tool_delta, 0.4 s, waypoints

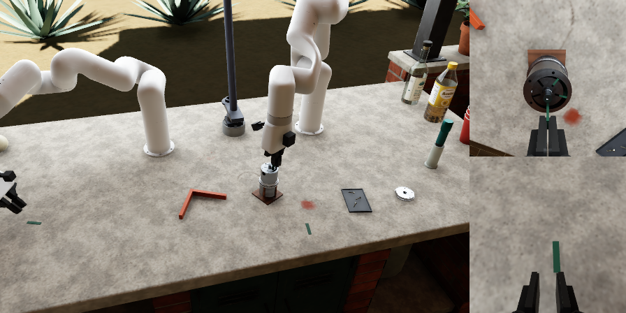R -696 864 877, 60 80 -8, -13 0 -99, 17. L 138 754 979, 1 100 0, 74 -1 67, 1. Camera 930, 0 61 80, 100 0 0

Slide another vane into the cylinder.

R500500500 L498500502501500500499
